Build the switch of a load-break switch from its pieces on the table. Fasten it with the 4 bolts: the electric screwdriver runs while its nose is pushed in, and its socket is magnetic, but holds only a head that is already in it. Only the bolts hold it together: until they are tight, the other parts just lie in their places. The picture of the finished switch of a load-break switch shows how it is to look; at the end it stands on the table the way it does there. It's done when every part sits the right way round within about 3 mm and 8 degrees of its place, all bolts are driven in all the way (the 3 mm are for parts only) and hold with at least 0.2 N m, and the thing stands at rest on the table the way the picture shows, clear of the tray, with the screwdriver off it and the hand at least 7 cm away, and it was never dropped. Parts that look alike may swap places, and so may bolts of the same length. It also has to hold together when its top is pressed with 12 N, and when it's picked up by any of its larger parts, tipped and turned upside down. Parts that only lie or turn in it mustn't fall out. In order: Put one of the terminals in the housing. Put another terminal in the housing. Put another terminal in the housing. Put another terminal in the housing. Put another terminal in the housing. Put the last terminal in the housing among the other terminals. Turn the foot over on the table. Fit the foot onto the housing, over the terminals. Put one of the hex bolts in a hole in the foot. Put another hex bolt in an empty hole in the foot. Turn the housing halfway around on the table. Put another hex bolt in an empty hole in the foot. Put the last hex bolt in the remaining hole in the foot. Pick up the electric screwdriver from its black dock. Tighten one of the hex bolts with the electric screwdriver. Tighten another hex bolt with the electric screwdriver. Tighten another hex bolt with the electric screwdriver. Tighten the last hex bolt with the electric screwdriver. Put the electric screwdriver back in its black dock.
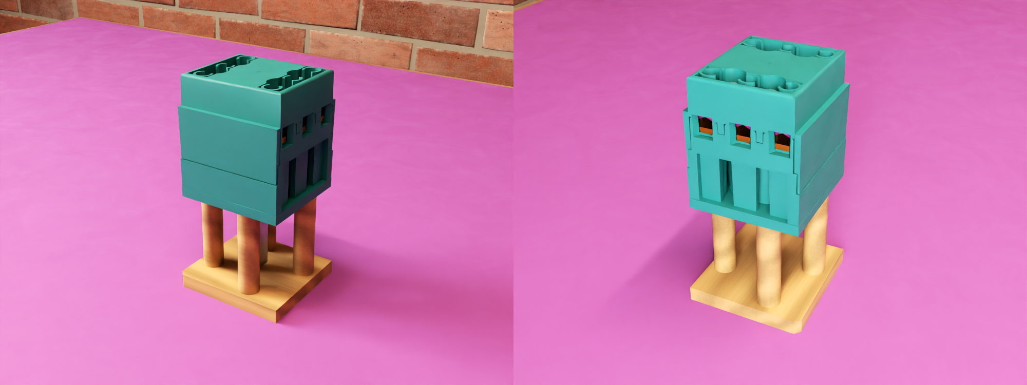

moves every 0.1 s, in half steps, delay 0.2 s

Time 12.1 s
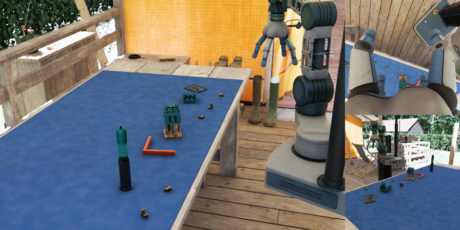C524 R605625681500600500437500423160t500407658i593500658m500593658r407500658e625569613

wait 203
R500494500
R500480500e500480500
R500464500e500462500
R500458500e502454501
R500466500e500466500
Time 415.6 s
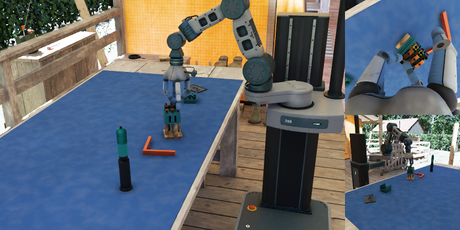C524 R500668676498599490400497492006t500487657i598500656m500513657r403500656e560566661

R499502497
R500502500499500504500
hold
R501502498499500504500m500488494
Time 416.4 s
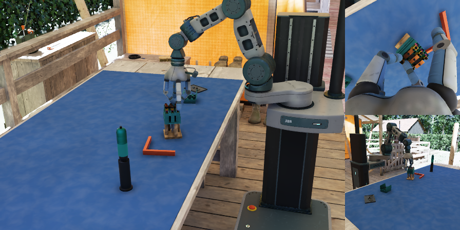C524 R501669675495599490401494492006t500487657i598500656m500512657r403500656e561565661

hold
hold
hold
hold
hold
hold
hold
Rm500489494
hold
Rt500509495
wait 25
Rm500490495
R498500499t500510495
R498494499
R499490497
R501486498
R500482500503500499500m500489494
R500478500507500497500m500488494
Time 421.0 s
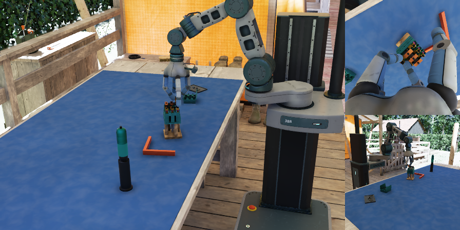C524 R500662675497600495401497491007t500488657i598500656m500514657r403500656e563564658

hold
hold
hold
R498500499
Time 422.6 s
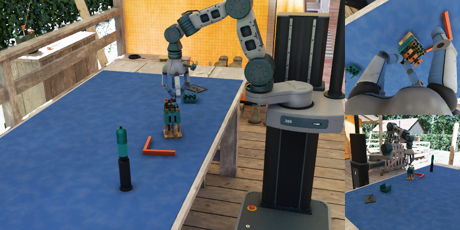C524 R500659675500600500401500490007t500488657i598500656m500514657r403500656e563564656

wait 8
Rt500507496
hold
hold
hold
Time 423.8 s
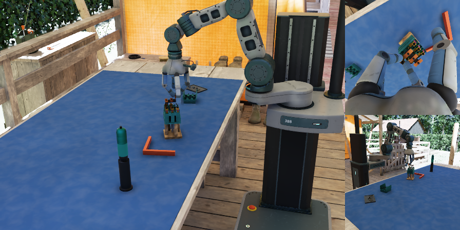C524 R500659675500600500401500490006t500488657i598500656m500513657r403500656e563564656

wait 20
Rt500507497
hold
hold
Rt500508496
hold
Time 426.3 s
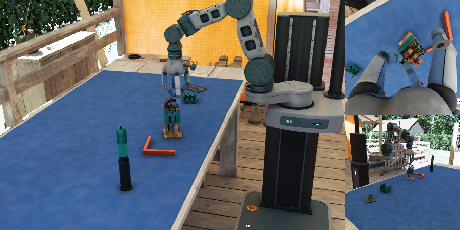C524 R500659675500600500401500490007t500487657i598500656m500513657r403500656e563564656

hold
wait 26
R503502502494500508500
R508508503484500520500
R511512505477500530500
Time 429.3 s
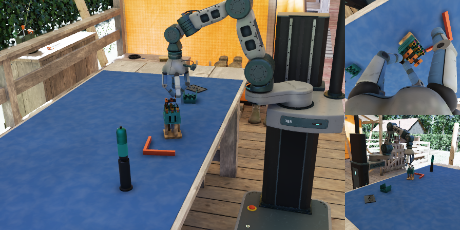C524 R500659675500600500401500490007t500487657i598500656m500513657r403500656e563564656

R511514505472500534500
R508518503477500528500
R505522503487500515500
R502518501
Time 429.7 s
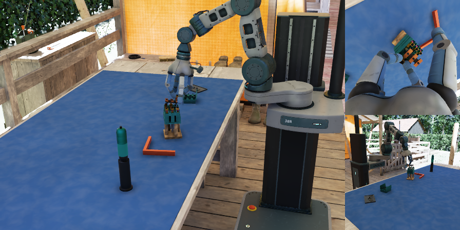C524 R502662675480597485403478491007t500487657i598500656m500513657r403500656e570562659

hold
R502502501
R502500501
hold
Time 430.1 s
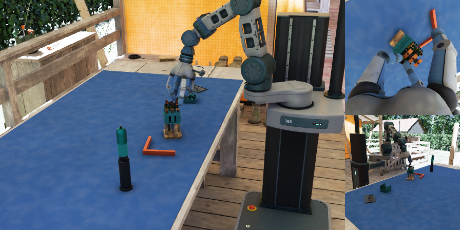C524 R502665676476595482404474492007t500487657i598500656m500513657r403500656e570562662

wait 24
Rm500487493
hold
hold
hold
hold
hold
hold
hold
R500502500
R498508499498500499500
R496512499
R496510499
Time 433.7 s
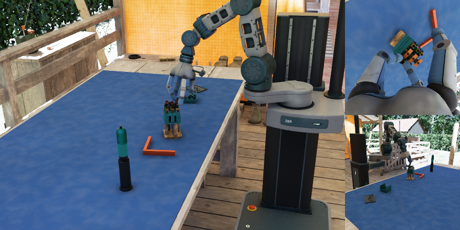C524 R502665676476595482404474492007t500487657i598500656m500513657r403500656e570562662

R497508501
R499506502
R499506502
R503504499
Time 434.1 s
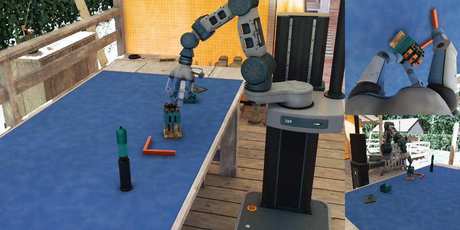C524 R501668675477595481404475492007t500487657i598500656m500513657r403500656e568563663

R506502499499500497500
R498500499500500500500
hold
R497498501
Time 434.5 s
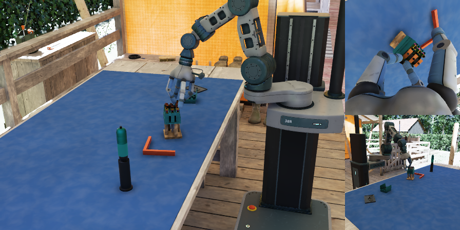C524 R502668676477596481403476492006t500487657i598500656m500513657r403500656e567563663

hold
hold
hold
hold
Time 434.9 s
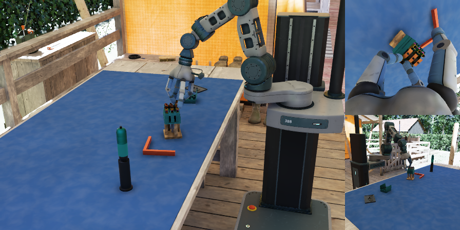C524 R501668676477595481404475492007t500487657i598500656m500513657r403500656e567563663

hold
hold
hold
hold
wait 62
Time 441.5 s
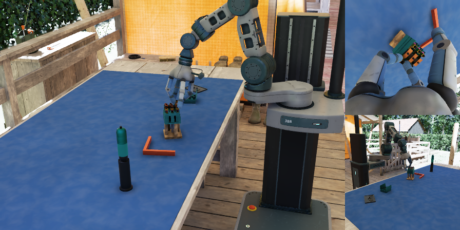C524 R501668676477595481404475492007t500487657i598500656m500513657r403500656e567563663

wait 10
R503500499
R504500501499498497500
R503498499500498493500
R498498499501500488500
R497500498500500486500
R496500499500500486500
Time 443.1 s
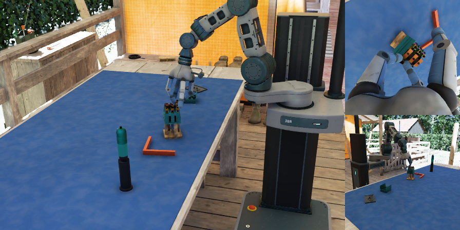C524 R501668676480596481403478491007t500487657i598500656m500513657r403500656e567563664

R496500499503500485500
R496500499502500487500
R495502497501500488500
R496502499501500491500
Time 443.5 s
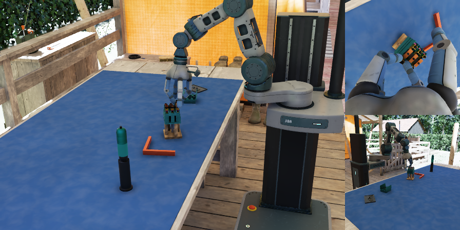C524 R501668675490598482401488491006t500487657i598500656m500513657r403500656e563565664

hold
R498502499
hold
hold
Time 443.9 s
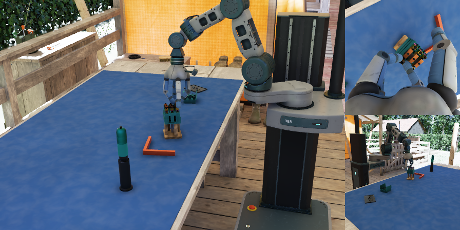C524 R500668675495598482401493491006t500487657i598500656m500513657r403500656e560566665

hold
hold
hold
hold
hold
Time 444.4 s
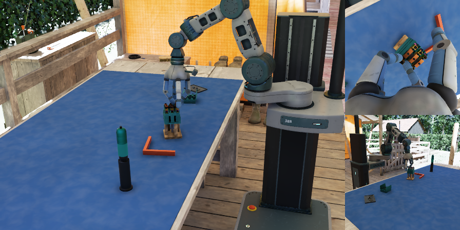C524 R500668676495598482401493491006t500487657i598500656m500513657r403500656e560566665

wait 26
Rm500488494
hold
hold
hold
hold
hold
hold
hold
hold
Rm500489494
R499500497t500506497m500491496
R499498497t500505498m500493497
R498498499
R499500502t500505498i502500499m500494497r498500499
Rt500505498i504500498m500495498r496500498
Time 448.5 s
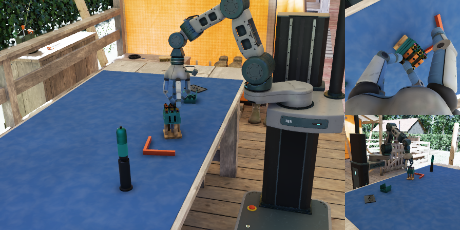C524 R500668675495598482401493491007t500487657i598500656m500513657r403500656e560566665

Ri505500498r495500497
Rt500504498i505500497r494500497
R498502499i505500497m500495498r495500497
Ri504500498r496500498
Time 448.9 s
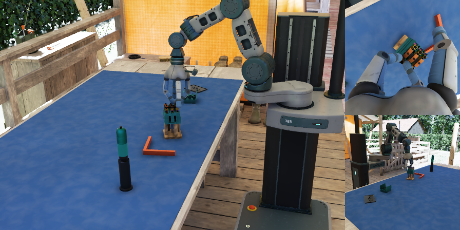C524 R500668676495598482401493491008t500486658i601500654m500513657r400500654e560566665

R498500496i504500498m500496498r497500498
R499500497r497500498
R500500500i502500499
Rr498500499
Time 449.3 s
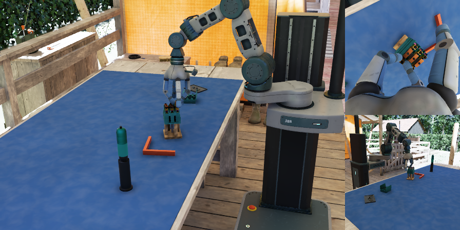C524 R500668675495598482401493491008t500486657i606500651m500513657r395500652e560566665

R499502502
hold
Ri501500499
hold
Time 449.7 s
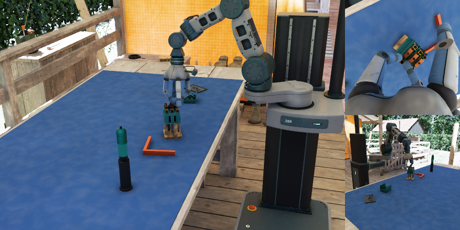C524 R500668675495598482401493491008t500486657i608500650m500513657r392500650e560566665

hold
Rr499500500
hold
hold
Rr498500498
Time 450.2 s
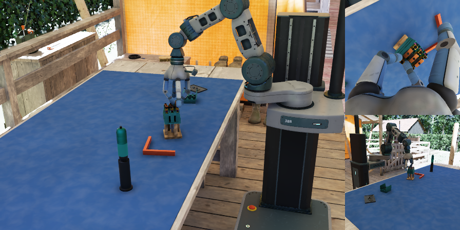C524 R500668676495598482401493491008t500486657i609500649m500513657r391500650e560566665

Rr496500497
Rr497500498
Rr501500501
Rr501500501
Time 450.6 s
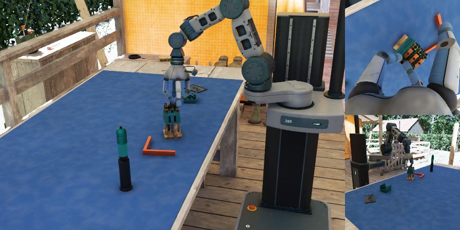C524 R500668676495598482401493491008t500486657i609500649m500513657r388500648e560566665

Rr498500499
hold
Rr496500497
hold
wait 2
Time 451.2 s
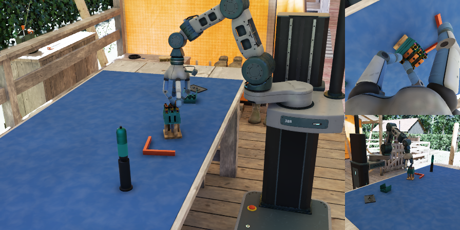C524 R500668676495598482401493491008t500486657i609500649m500513657r386500646e560566665

hold
hold
hold
Rm500497498
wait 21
Rm500497499
R500498500t500506497m500494498
R500494500t500509495i497500502m500490495r501500501
R500490500t500510495i494500504m500488494r503500502
R500486500i493500504r504500503
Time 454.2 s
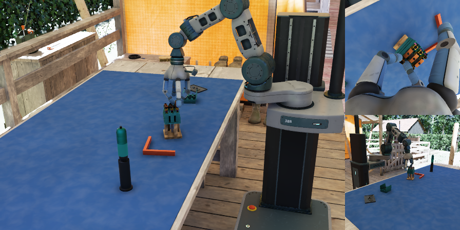C524 R500668676495598482401493491008t500487657i609500649m500514657r384500646e560566665

R501484498t500508496i493500504m500487493r504500503
R501480498507500497500i494500503r505500504
R499472494515500496500r503500502
R498460484524500492500i497500501
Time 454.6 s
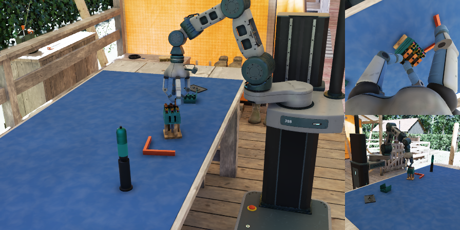C524 R500666675495598482401493491006t500488656i603500653m500514657r388500648e561565664

R494456469527502492500i498500501
R481470442519506493500
R470490415508510498500
R466500400503512499500
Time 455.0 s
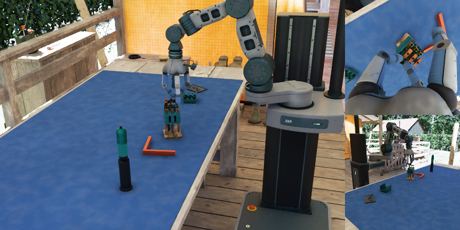C524 R500658673499600496400499491006t500488656i598500655m500514657r391500650e563564656

R465500394500514500500
R465500394500514500500
R467502396500514500500
R469502395500512500500
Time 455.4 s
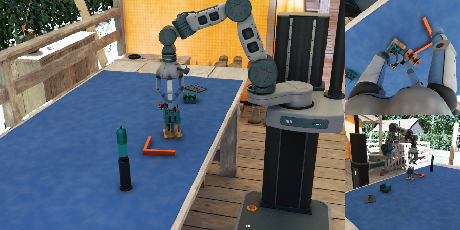C524 R493657654500600500400500500006t500488656i598500656m500514657r391500650e560565647

R472506399499512502500
R475522416499510502500m500486493
R481542434499508502500
R488558461499506502500
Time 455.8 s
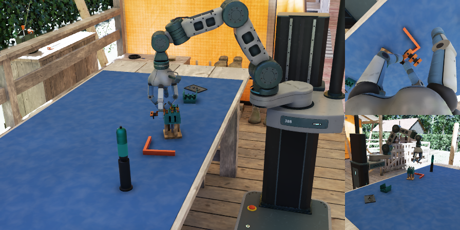C524 R487658632500600501400500509006t500488656i598500656m500514657r391500650e555569637

R495566479
R499572494
R501576503
R501578503m500486492
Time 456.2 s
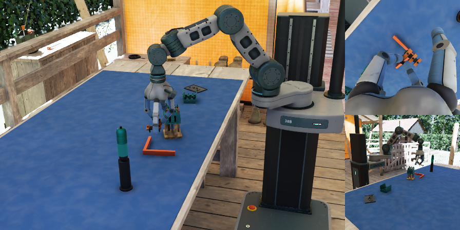C524 R484669623500600500401500514006t500488656i598500656m500514657r391500650e549574632

R500574500
R501558498
R500538500t500507497
R499518502
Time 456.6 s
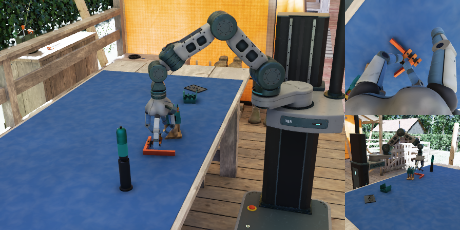C524 R484685623500600500401500514006t500488656i598500656m500514657r391500650e543579631

hold
Rt500508496
Rm500487493
hold
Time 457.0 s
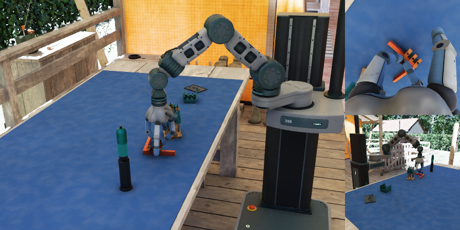C524 R484690623500600500401500514006t500488657i598500656m500513657r391500650e541581631

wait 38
R500500500
R501504503494500506500
R501508503487500508500
R502510504486500510500
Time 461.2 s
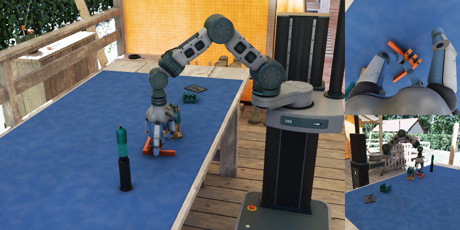C524 R484690623499600500401499514006t500488657i598500656m500513657r391500650e541581631

R502512501
R501512498
R499510497
R498508499
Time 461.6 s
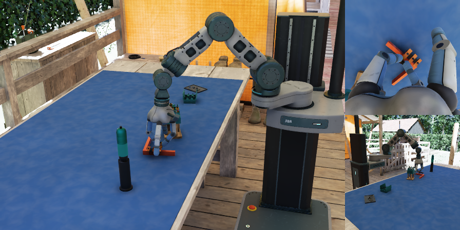C524 R484692623494600493401495514006t500488657i598500656m500513657r391500650e542580634

R498506499
R500504500
R500502500
R500502500
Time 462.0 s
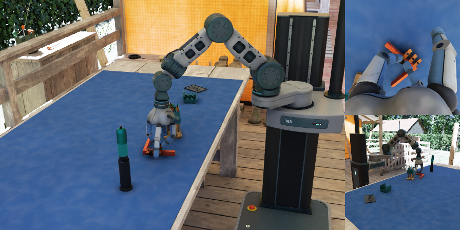C524 R484694623494600493401495514006t500488657i598500656m500513657r391500650e541581634

R500502500
R500502500
R500502500
R498502499
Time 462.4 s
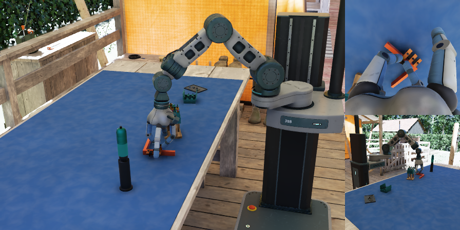C524 R484695623494600493401495514006t500488657i598500656m500513657r391500650e540581634

R498502499
R500504500
R500500500
hold
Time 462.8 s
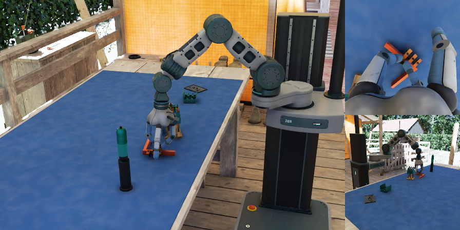C524 R483695623494600493401495514006t500488657i598500656m500513657r391500650e540582634

hold
hold
hold
hold
hold
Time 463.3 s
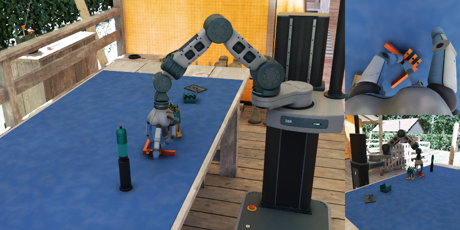C524 R483695623494600493401495514006t500488657i598500656m500513657r391500650e540582634

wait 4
Rm500486492
hold
Rt500504498m500493496
Rt500501500m500501500
Rt500498500m500502500
Rt500496500m500503500
hold
hold
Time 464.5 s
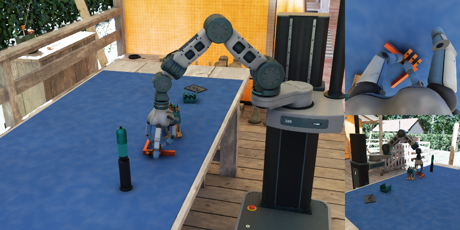C524 R483695623494600493401495514010t500486657i598500656m500516657r391500650e540582634

Rt500499500i512500493r493500495
Rt500499500i515500491r489500492
Ri515500491m500501500
Ri513500491r491500493
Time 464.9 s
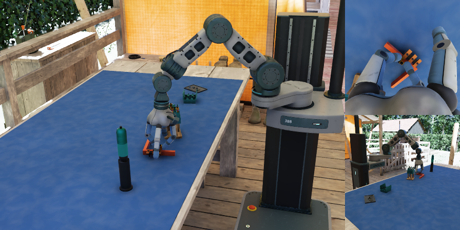C524 R483695623494600493401495514014t500483657i603500653m500517657r388500648e540582634

Ri510500492
Rt500499500i509500493r496500496
hold
hold
